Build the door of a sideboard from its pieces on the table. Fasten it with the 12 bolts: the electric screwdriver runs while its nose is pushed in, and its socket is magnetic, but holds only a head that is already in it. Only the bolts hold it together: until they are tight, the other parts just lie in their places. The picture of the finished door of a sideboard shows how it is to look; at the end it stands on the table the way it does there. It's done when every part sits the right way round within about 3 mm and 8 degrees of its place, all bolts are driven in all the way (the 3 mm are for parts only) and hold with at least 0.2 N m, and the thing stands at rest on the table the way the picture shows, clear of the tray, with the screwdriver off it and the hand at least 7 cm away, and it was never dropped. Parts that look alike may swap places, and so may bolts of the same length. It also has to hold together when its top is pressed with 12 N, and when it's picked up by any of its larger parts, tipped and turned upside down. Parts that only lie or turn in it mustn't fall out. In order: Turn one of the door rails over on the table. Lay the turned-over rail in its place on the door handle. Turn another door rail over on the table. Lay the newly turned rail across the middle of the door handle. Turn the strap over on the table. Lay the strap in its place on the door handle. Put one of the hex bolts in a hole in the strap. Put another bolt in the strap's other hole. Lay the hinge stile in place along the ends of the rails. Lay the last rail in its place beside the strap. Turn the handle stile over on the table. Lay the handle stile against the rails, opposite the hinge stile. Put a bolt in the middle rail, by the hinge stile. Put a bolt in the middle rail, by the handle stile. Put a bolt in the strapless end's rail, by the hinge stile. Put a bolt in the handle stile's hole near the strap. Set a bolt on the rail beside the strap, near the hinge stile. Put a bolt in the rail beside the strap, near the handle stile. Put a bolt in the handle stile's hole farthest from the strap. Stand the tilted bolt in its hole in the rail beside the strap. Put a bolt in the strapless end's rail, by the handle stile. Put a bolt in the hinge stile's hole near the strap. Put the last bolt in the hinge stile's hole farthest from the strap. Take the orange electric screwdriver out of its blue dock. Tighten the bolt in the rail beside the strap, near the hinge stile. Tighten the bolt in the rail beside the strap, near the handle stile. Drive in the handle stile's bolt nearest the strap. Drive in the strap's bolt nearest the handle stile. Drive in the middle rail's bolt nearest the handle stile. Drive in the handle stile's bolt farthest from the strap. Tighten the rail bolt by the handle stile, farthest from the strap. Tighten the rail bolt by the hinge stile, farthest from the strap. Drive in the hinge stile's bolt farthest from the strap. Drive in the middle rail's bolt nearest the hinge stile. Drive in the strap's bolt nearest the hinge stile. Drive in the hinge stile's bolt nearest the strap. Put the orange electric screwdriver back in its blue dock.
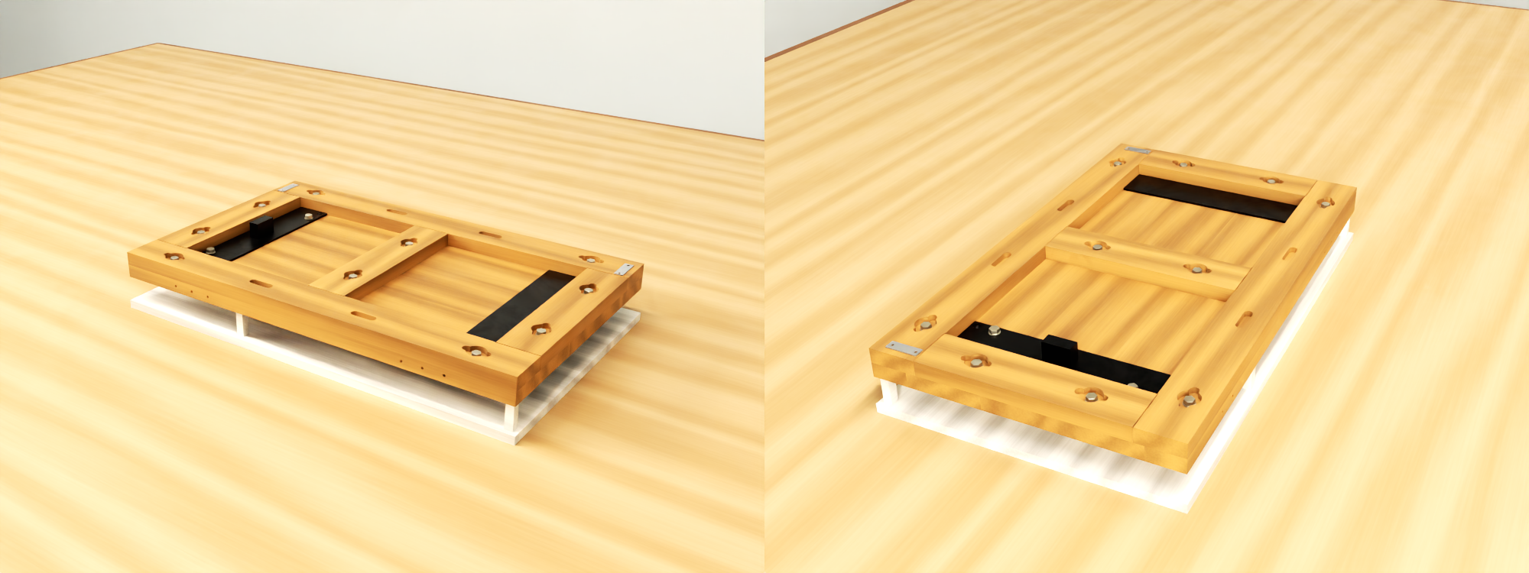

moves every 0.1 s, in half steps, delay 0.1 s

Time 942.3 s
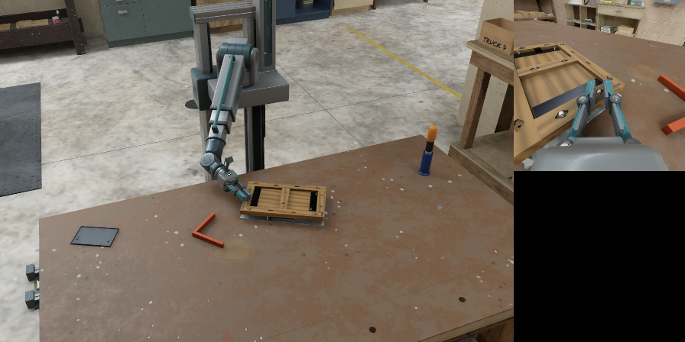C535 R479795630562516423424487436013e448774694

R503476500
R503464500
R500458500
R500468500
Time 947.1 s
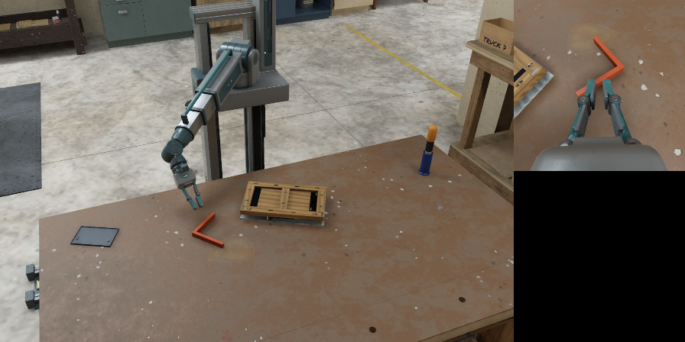C535 R433791612542561432412509453011e420752673

R375514452545518509500
R376514450543518508500
R375510449543520508500
R374506450543518508500
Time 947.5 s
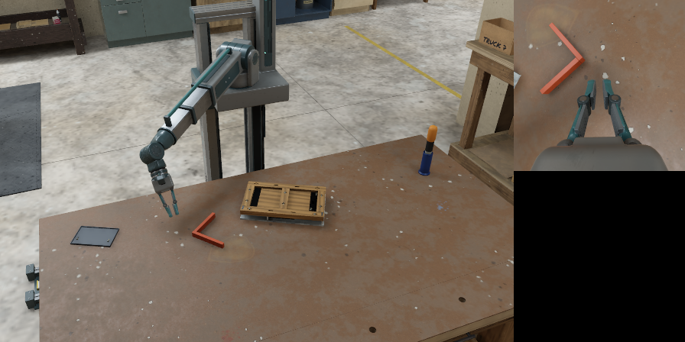C535 R409793602531580448407515468011e402744653

R369504451545518509500
R368504452543518511500
R370504453543518511500
R372504451542518509500
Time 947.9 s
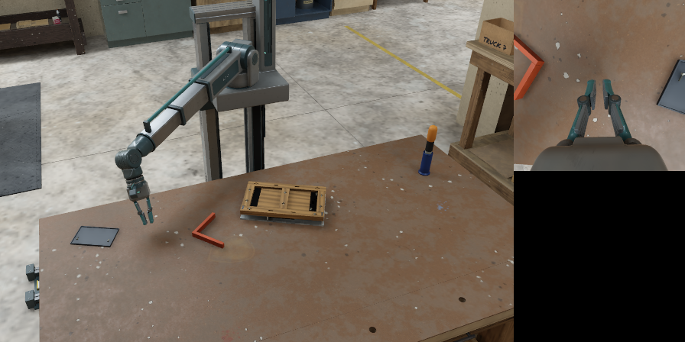C535 R390794595522591465403516480011e390740638

R375504452543518508500
R378504449543518508500
R388510451541516508500
R400518459535514507500
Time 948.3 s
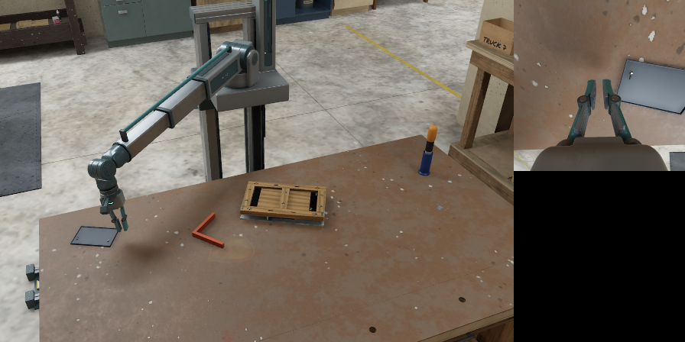C535 R369794586516598487401515495011e373737618

R430530473524510506500
R461536486514506504500
R486528496
hold
